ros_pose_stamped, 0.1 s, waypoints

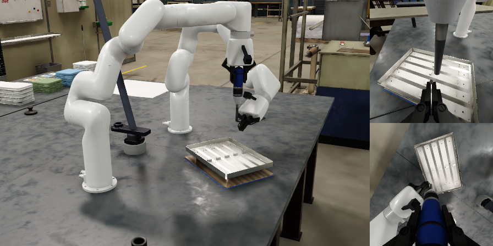R 441 97 1114, -1 -1 -100, -80 -61 1, 38. L 457 127 908, -23 -84 -49, -96 26 -1, 2. Camera 911 -1338 1432, -42 85 -32, 90 44 -1
right_pose: {position: {x: 0.4410, y: 0.0975, z: 1.1143}, orientation: {x: 0.896, y: -0.444, z: -0.001, w: 0.007}}
right_gripper: {position: 0.0376}
left_pose: {position: {x: 0.4574, y: 0.1265, z: 0.9078}, orientation: {x: 0.522, y: -0.685, z: 0.310, w: 0.402}}
left_gripper: {position: 0.0019}

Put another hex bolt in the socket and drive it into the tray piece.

right_pose: {position: {x: 0.4494, y: 0.1007, z: 1.1063}, orientation: {x: 0.886, y: -0.464, z: 0.002, w: 0.004}}
right_gripper: {position: 0.0012}
left_pose: {position: {x: 0.4578, y: 0.1266, z: 0.9078}, orientation: {x: 0.522, y: -0.686, z: 0.310, w: 0.402}}
left_gripper: {position: 0.0000}
